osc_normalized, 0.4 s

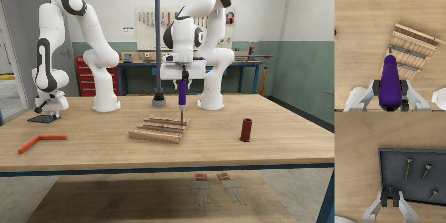R 234 -615 780, 2 13 -99, -28 -95 -13, 10. L 478 107 998, 0 1 -100, 0 -100 -1, 33. Camera 1343 5 1186, -94 4 -33, 4 100 0

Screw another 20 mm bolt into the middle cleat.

[-0.011, -0.019, -0.010, 0.000, 0.000, 0.000, 0.75, 0.004, -0.001, -0.027, 0.000, 0.000, 0.000, 1.00]
